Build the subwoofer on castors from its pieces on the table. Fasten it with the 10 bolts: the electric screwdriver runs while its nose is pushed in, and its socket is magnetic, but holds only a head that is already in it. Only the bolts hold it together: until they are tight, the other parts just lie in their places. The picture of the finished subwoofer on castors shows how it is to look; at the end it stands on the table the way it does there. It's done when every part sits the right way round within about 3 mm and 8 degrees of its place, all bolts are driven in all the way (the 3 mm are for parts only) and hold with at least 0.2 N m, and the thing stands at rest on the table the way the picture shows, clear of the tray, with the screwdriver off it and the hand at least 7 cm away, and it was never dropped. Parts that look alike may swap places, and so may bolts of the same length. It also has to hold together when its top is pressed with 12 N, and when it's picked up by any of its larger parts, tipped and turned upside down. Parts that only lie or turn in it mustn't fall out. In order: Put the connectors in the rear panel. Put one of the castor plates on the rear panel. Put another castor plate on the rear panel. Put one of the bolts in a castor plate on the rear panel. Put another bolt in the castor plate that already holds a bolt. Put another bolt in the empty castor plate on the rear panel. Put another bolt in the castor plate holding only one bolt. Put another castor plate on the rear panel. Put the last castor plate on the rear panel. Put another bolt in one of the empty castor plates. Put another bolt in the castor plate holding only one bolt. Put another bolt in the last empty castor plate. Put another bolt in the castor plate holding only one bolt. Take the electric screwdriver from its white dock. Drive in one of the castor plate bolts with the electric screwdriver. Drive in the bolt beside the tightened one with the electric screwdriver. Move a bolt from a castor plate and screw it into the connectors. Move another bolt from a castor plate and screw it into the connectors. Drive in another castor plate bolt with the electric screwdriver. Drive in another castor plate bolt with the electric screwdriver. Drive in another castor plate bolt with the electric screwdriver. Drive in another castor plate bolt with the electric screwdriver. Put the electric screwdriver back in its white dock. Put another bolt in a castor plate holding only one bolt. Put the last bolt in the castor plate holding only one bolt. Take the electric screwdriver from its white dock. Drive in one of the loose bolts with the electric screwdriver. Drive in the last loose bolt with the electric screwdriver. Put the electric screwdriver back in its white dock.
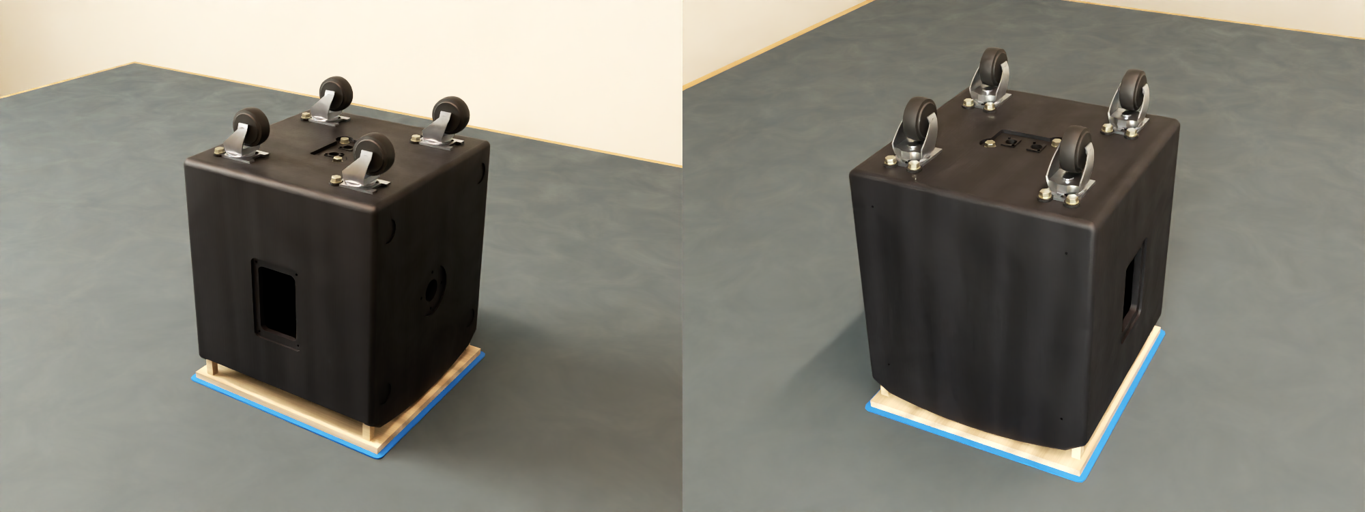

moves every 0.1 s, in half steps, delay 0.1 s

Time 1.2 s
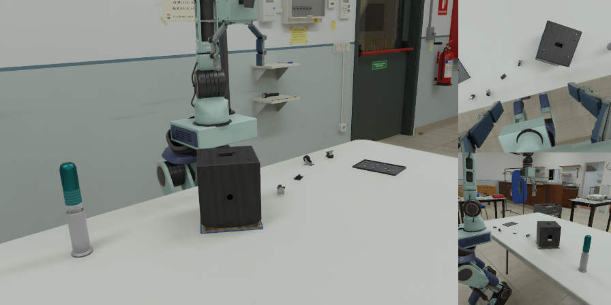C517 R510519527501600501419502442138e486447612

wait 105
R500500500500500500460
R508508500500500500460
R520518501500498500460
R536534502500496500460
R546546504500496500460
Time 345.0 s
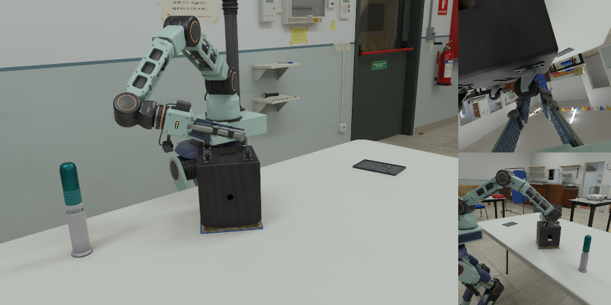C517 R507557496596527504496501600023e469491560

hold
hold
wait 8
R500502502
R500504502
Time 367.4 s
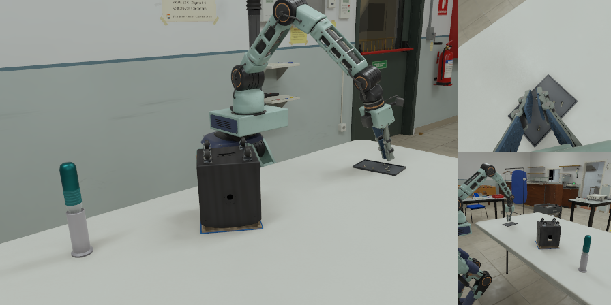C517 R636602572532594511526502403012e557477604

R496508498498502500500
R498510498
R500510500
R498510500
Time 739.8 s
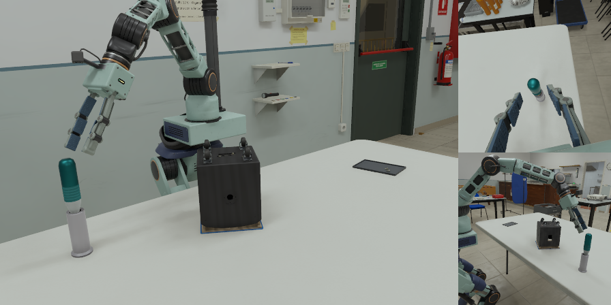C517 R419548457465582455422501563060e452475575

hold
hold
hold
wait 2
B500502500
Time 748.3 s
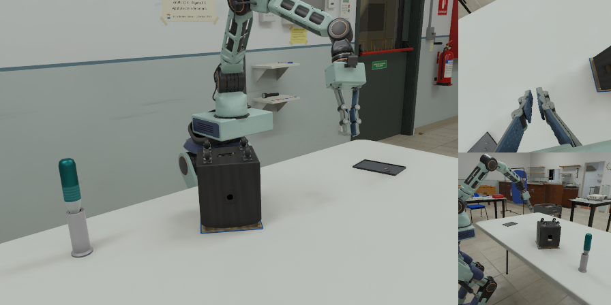C517 R588564516504591460405492471012e520467593

R569540563504482502500e536508502
R571538562504482502500
R569538565502484502500
R572538566502484502500
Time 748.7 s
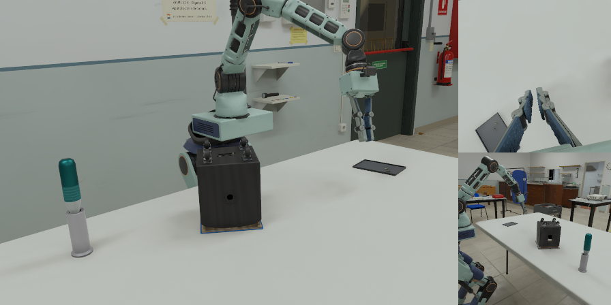C517 R602572528507592462409491461012e526469593

R572538566502484502500
R572538568502486502500
R570540567502486502500
R567542565502486500500
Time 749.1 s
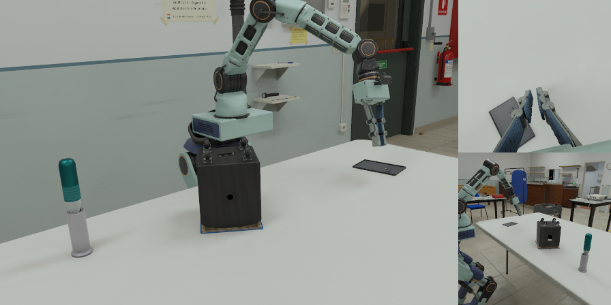C517 R617580543509593464414490451013e536473593

R563544559502488500500
R557542551502492500500
R546544542502494500500
R532544530500494500500
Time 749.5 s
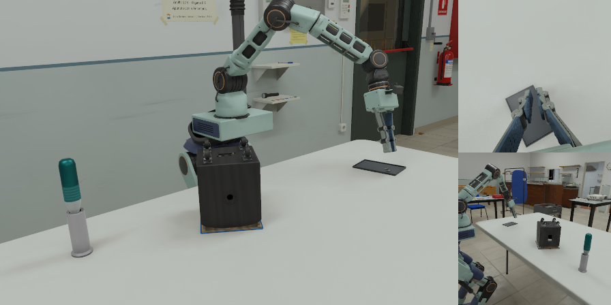C517 R630590556511594467418490444013e547480593

R517540519
R504534508
R500518500e508504504
R500506500
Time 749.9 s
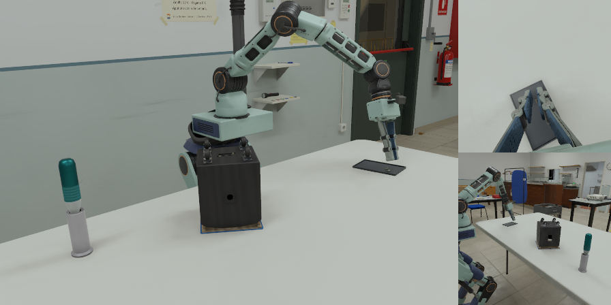C517 R633598559511594467419489442013e552484593

hold
hold
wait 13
R498504502
R498506502
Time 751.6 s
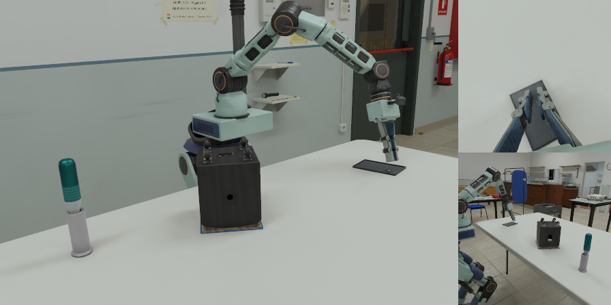C517 R633598559512594467419490442013e553484594

R498508504
R498510504
R498510504500502500500
R498508504
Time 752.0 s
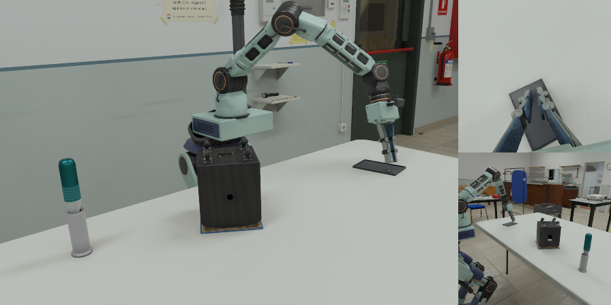C517 R633600560512594467419490442013e553484594

R498508504
R496508504
R496510502
R496508500
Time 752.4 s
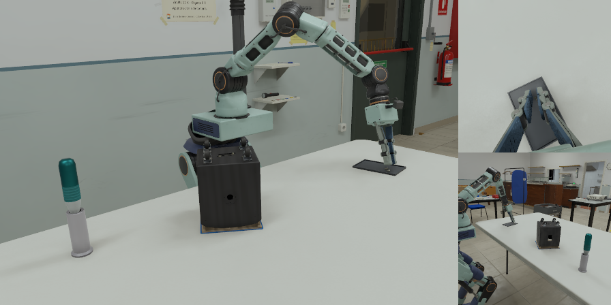C517 R632602561511594467418490443013e554485594

R498510500
R500510500
R500508500
hold
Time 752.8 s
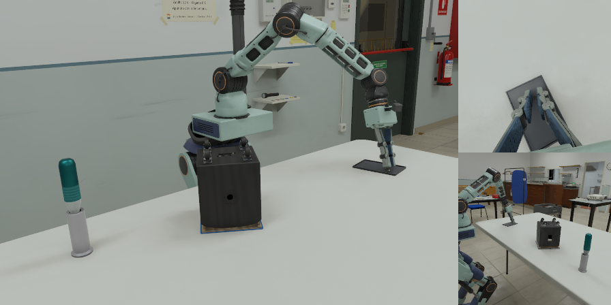C517 R632604561511594466419490443013e555486594

R500502500
R500502500
R500504500
hold
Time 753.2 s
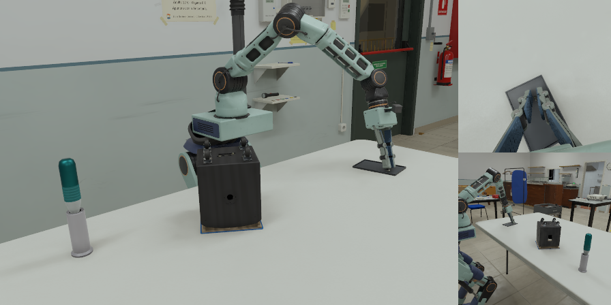C517 R632605561511594466418490443013e555486594

R500504500
R500504502
R500504502
R500500500
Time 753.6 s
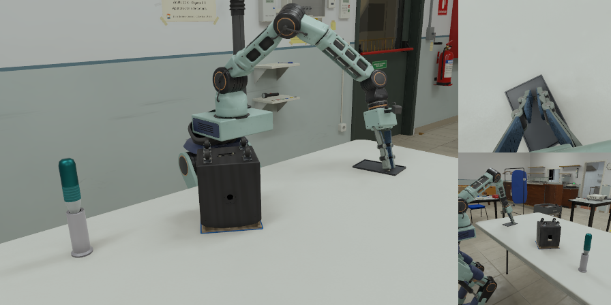C517 R632605561512593466418490443012e555486594

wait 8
R502502500
hold
hold
R500502500500502500488
hold
hold
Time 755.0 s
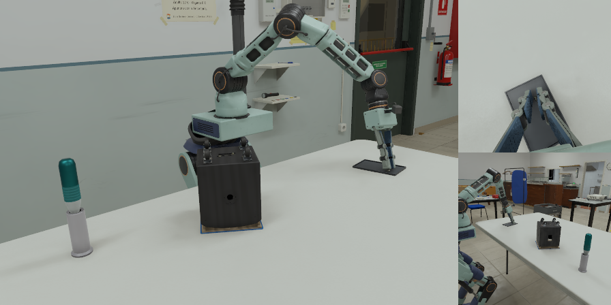C517 R632605561511594466418490444009e555487594

hold
R500502500
hold
hold
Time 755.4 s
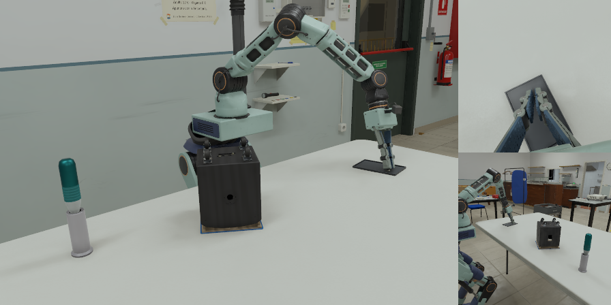C517 R632606561511593466418490444006e555487594

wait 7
R500498500
R500496500502498500500
R502496500506498494500
R504500500507496490500
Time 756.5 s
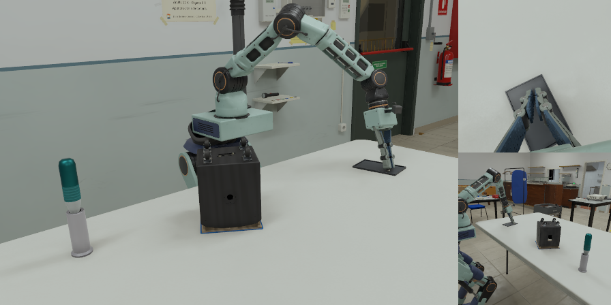C517 R632605561512594467419491443006e555486594

R504502502509496488500
R504502504507496488500
hold
R500502500502500498500
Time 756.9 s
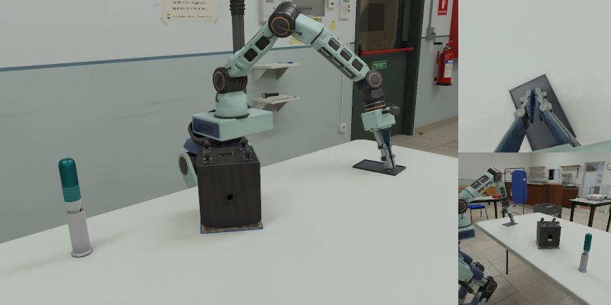C517 R633606561521594473420501441006e550485591

R502504500
R500506498
R500500500
hold
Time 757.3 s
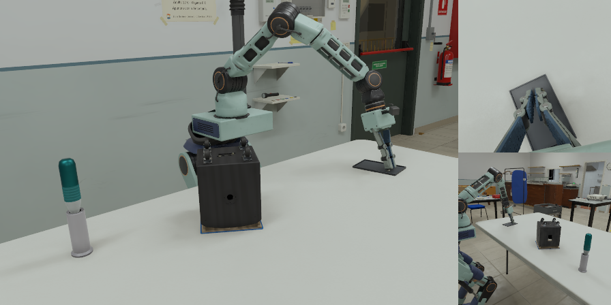C517 R633606561521594474420501441006e550485590

hold
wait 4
R500500500500500500514
R500500500500500500505
hold
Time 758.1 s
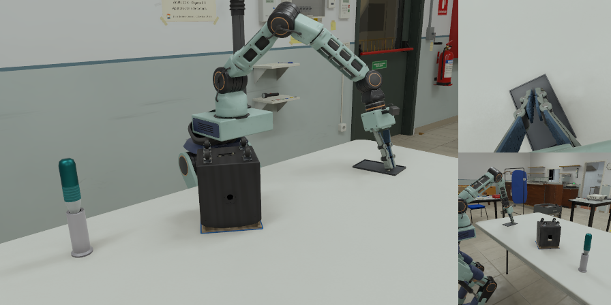C517 R633606561521594474420501441008e550485590

hold
hold
hold
hold
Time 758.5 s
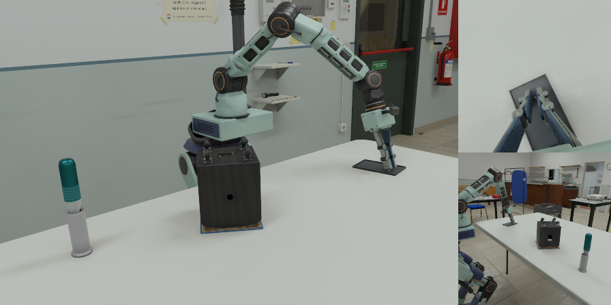C517 R633606561521594474420501441011e550485590

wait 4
R500500500500500500489
R498502500
R498504500
hold
hold
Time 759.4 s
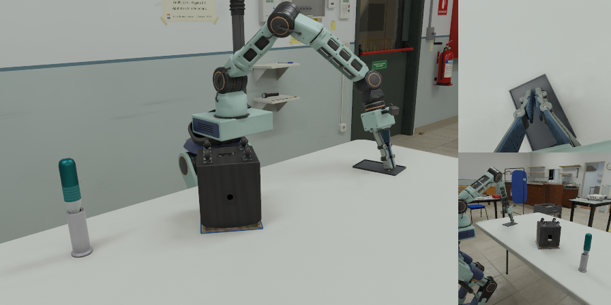C517 R633606561521594473420501441006e550485590

hold
hold
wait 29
R498492498
R494478496
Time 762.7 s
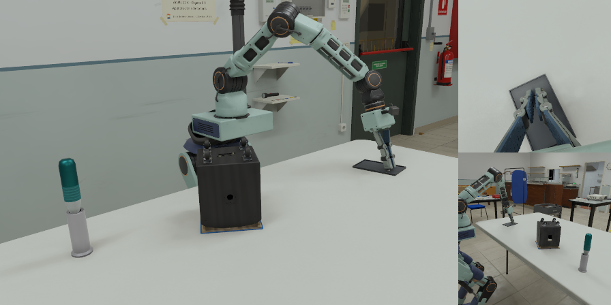C517 R633606561521594473420501441006e550485590

R478464491498504500500
R455462482494508502500
R436460471492512502500
R424462464490514505500
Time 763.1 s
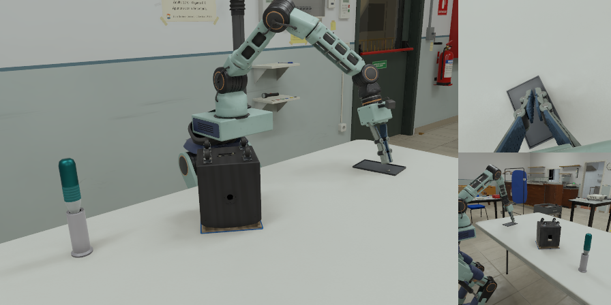C517 R628599559520594471418500443006e545480592

R416464462488518505500
R414468462486520505500
R416468462486522505500
R414468464486524505500
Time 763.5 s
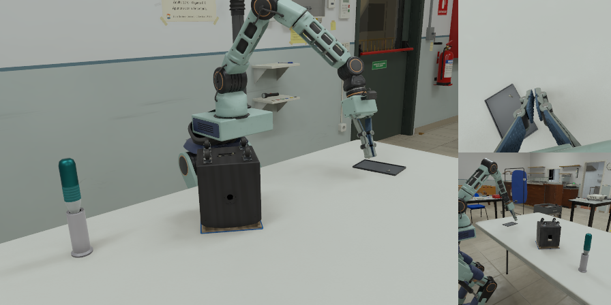C517 R610591551514591461412494454006e537470598

R416468466484524503500
R418468466484524503500
R420468466484526503500
R420466464484526503500
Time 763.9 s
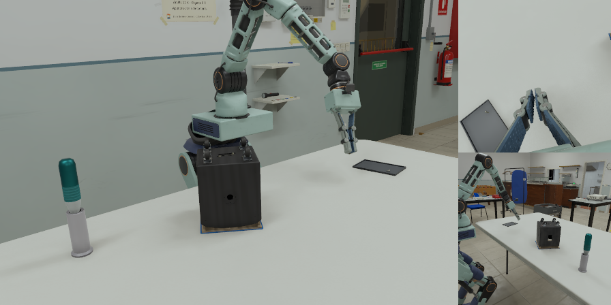C517 R590583542503585448404488474005e530461607

R420468464484526501500
R420470464484526501500
R420470464482526499500
R420470466482526499500
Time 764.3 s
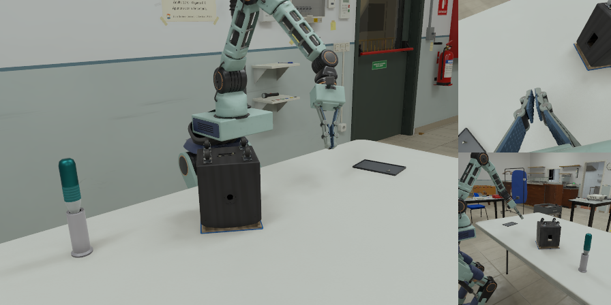C517 R574577535494579439401486492005e527458610

R418468466484526499500
R418468464484526499500
R418466462484524497500
R418468460486524497500
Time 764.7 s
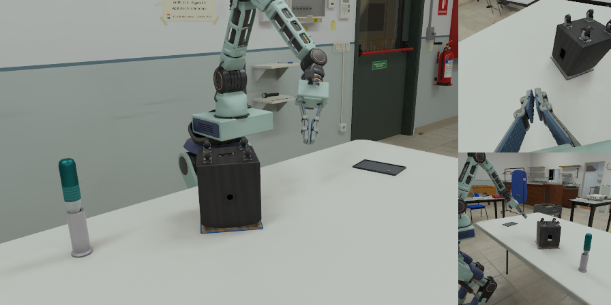C517 R556570527483571432402488513005e523456614

R420468462486524497500
R420470462486524497500
R418468462486520497500
R416466462486518497500
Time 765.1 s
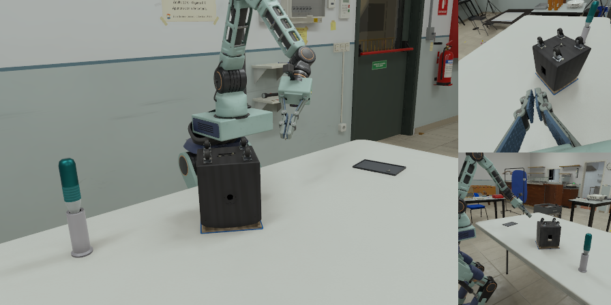C517 R536562518471564429406494533005e518454616

R420468464488516497500
R428472468492514496500
R438480467494512498500
R448490469494508498500
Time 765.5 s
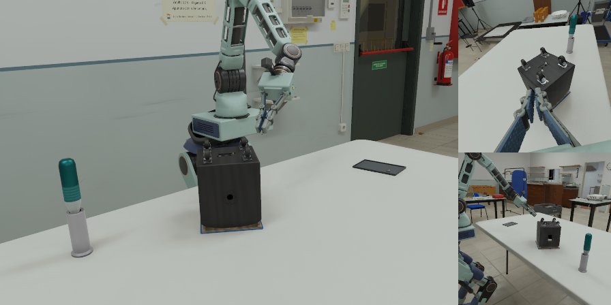C517 R521556511465560428410499543005e515453617

R463502472496506500500
R475510475498502500500
R489510485
hold
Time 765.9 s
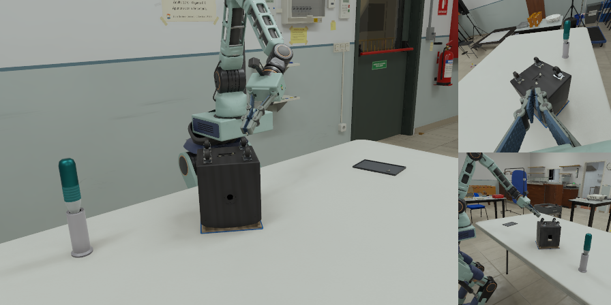C517 R512556504462558428412501547005e514455613

hold
hold
hold
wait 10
R498500500498500500500
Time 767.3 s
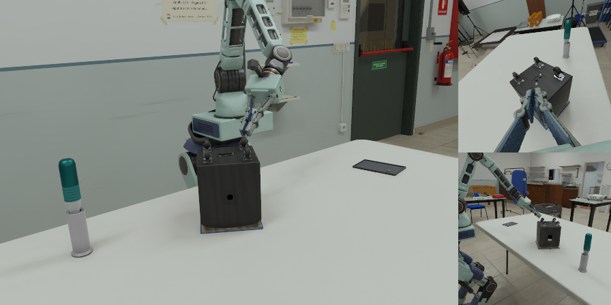C517 R512556504462558428412501547005e514455613

R498504502488500507500
R500508502479500513500
R504510502473500515500
R504510502473500513500
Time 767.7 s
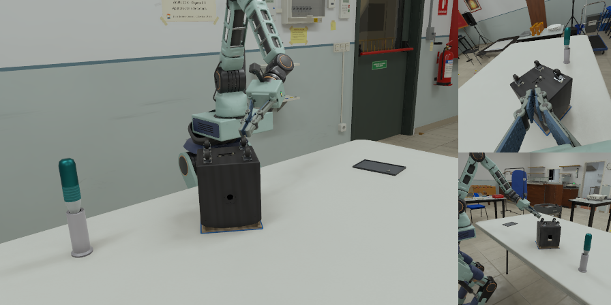C517 R512557504459547422411501547005e516456611

R502510502475500513500
R500510502475500513500
R502510502475500513500
R500510502477500513500
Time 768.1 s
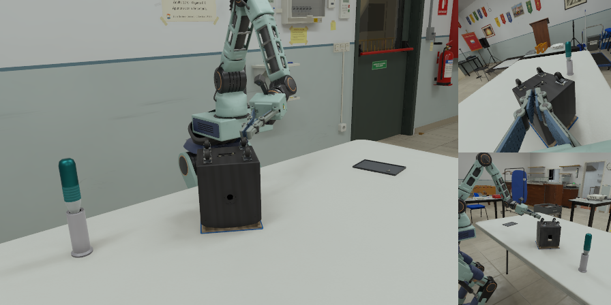C517 R512559505456527414411501546005e523462602

R500510502477500513500
R500510502477500513500
R500508502477500513500
R502508502477500513500
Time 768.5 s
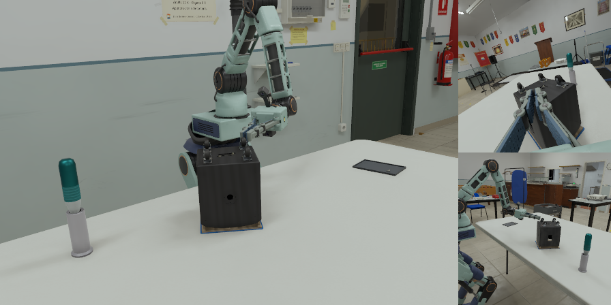C517 R512560505454507411411501546005e530471593

R502510502479500511500
R500510502486500507500
R500508500494500502500
R500506500
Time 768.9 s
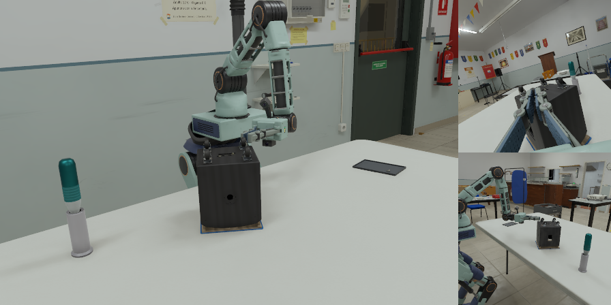C517 R512562505455493411411501545005e537481585

R500506500
R500506502
hold
R500504500
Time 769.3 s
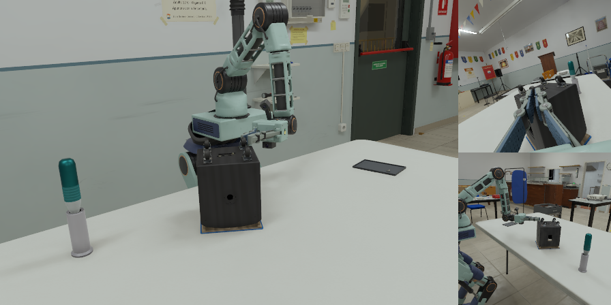C517 R512563506454492411411501546005e538483584

R500504500
R500504500
R500504500
R500504500
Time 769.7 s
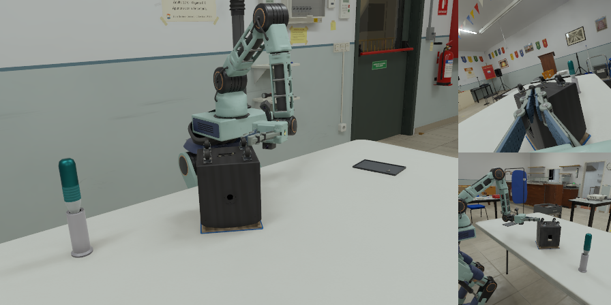C517 R512564506454492411411501546005e538484584

R500504500
R500504500
R500506500
R500500500
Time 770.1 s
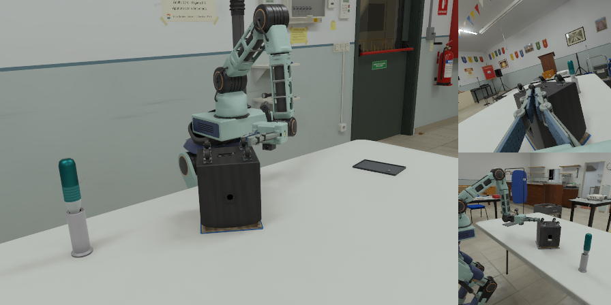C517 R512564506454492411411501546005e538484583

hold
hold
hold
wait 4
R500500500500500500514
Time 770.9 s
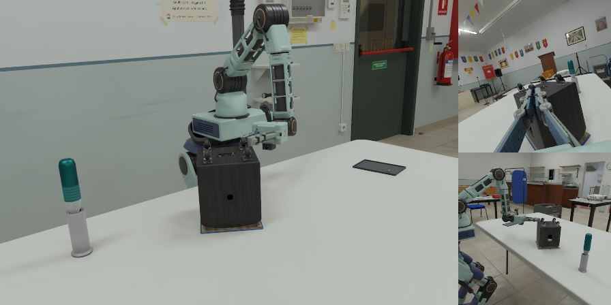C517 R512564506454492411411501546005e538484583

R500500500500500500504
hold
hold
hold
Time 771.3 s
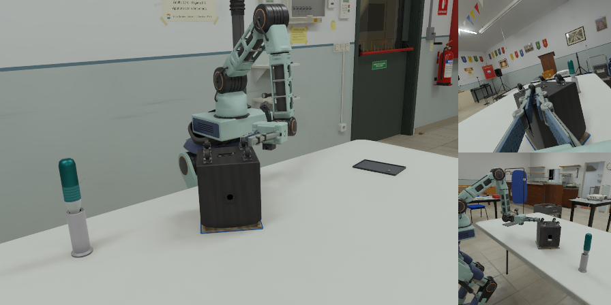C517 R512564506454492411411501546010e538484583

hold
hold
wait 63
R502494502
R507480510
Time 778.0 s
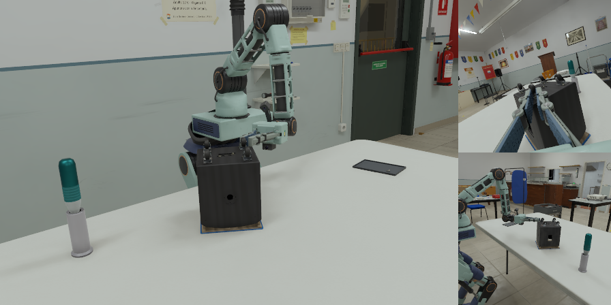C517 R512564506454492411411501546010e538484583

R519470517502498500500
R537468516508494496500
R559480511512488491500
R578500504516482491500
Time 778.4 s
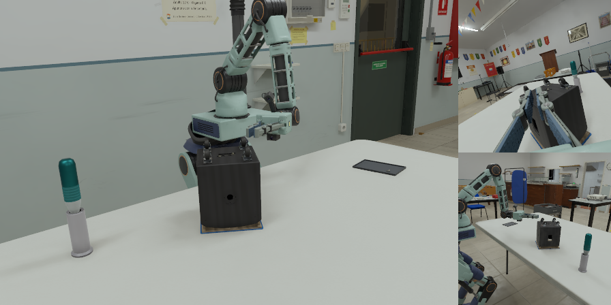C517 R520558509459498409409502541010e537475591

R588514495519478489505
R586516494521476489500
R582516494524472491500
R578514494524470491497
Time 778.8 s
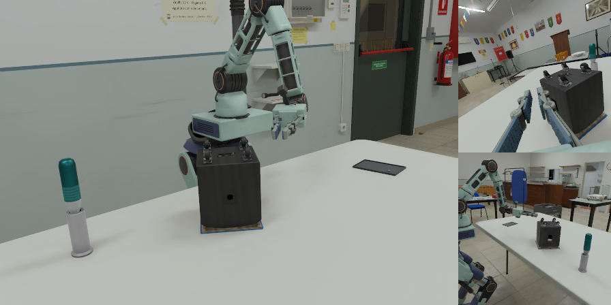C517 R539562508476516404403503525015e535469598

R574512494522470493500
R572512494522470495500
R570514494524470495500
R566514499524470497500
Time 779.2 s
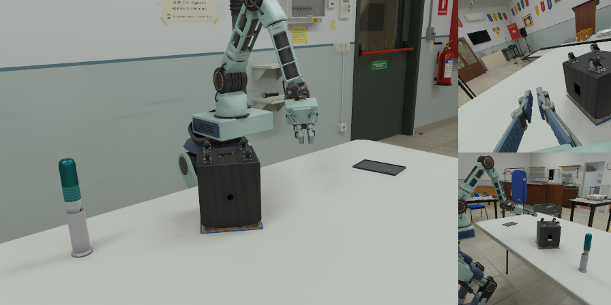C517 R555565507498533405400505504012e530464602

R564514501522468499500
R562516501522468501500
R560516503520468501500
R562516505520468503500
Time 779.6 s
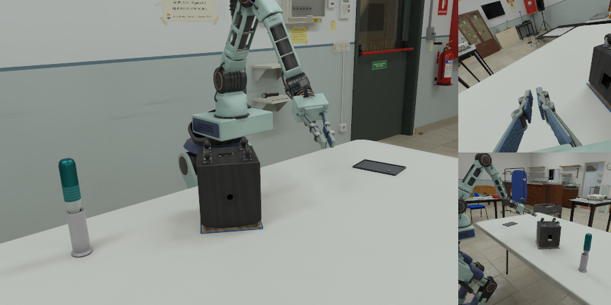C517 R568568507517546413401506484012e527462604

R560514507520468505500
R561514509520466505500
R561514515520466507500
R559516517518466509500
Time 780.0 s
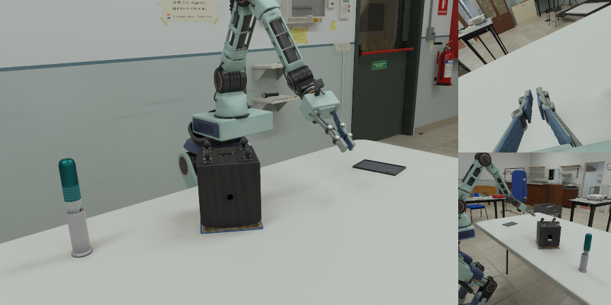C517 R581572509534559427408506462012e524461604

R559516521516468509500
R557516525516468509500
R558516531517468511500
R556518531515468513500
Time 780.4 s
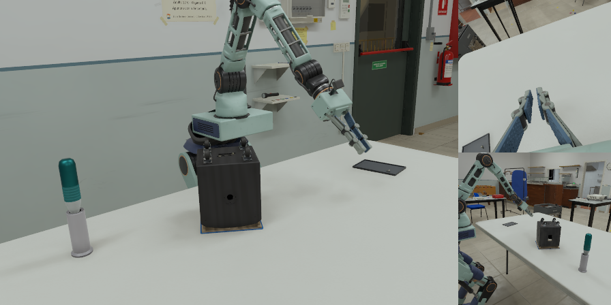C517 R595575514545570445419505442012e523462601

R556518537515468515500
R552520541515468515500
R553518547513468515500
R551518547511470517500
